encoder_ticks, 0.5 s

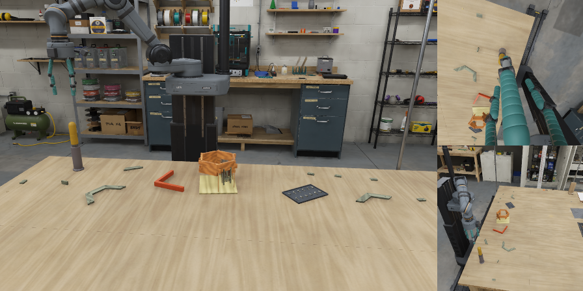R joints 44 18 30 86 -21 75 -49, 361 -461 348, 0 0 -100, -55 -83 0, 80. Torso joints 868. Base. Camera 1676 307 595, -94 -9 -33, -10 100 0
2547,2256,2390,3032,1812,2899,1487,80,868,0,0,2048

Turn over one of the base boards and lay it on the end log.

2337,2356,2440,3070,1844,2789,2207,49,868,0,0,2048
